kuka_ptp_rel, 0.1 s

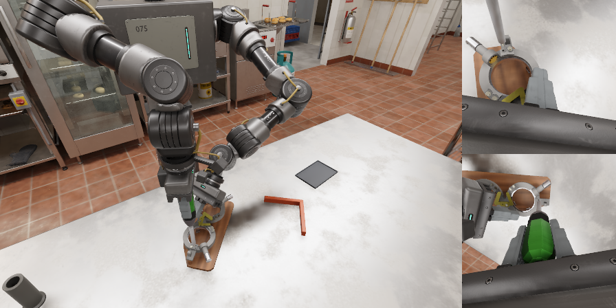R joints 105 -2 -128 66 -60 29 -90, 623 -76 213, 1 0 -100, 94 -34 0, 33. L joints 61 18 -97 91 -18 -25 -106, 547 -67 68, 38 -66 -64, -87 -50 0, 0. Torso joints 768. Base. Camera 1018 -119 642, -75 29 -59, 38 93 -2

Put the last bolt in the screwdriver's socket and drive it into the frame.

R: PTP_REL {A1 -0.37, A2 -0.10, A3 -0.05, A4 -0.11, A5 0.17, A6 -0.27, A7 0.08}
R: GRIP(1.2)
